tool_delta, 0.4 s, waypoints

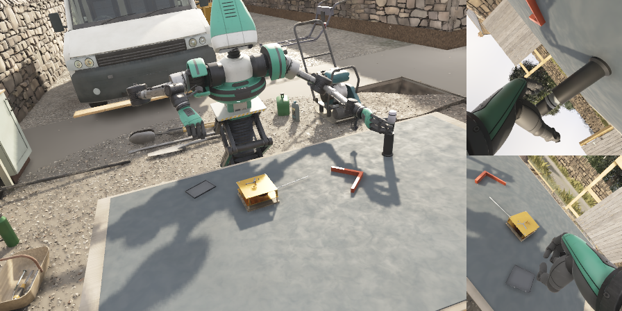R -220 570 1233, 0 100 0, 57 0 -82, 3, tips 18 34 107, 18 60 108, 6 43 74, -10 41 66, -21 39 60. L 591 660 1314, 87 5 -50, 50 -8 86, 96, tips 15 12 123, 21 -105 124, 4 -106 126, -12 -107 122, -28 -105 102. Base. Camera 1563, -7 47 88, 99 14 0

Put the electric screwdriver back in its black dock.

R500500500500500500499t500500500i500500500m499500500r500499499l500501499 L500499453500500500500t500501500i500500500m500500500r500500500l500500500
